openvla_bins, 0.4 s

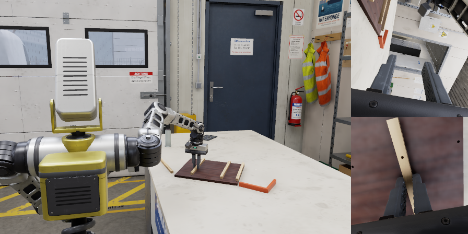R 109 257 1476, 0 98 18, -94 -7 34, 11. L -94 182 1278, 98 -4 20, 0 -99 -17, 40. Base. Camera 1301, 0 -98 -17

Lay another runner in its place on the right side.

128 129 128 126 127 128 80 128 128 128 128 128 128 92 128 128 128
